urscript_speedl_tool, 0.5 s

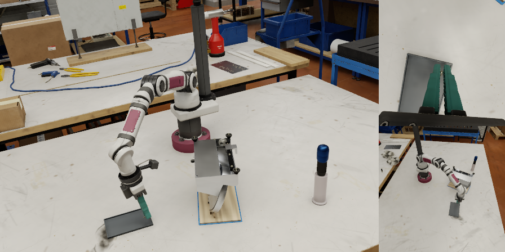R -216 781 959, 15 99 7, 46 -1 -89, 6. Camera 818, -4 45 89, 99 10 0

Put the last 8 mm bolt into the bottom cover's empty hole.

speedl(in_tool([0.115, 0.054, -0.094, -0.28, 0.49, 0.25]), a=5)
rq_move(255)
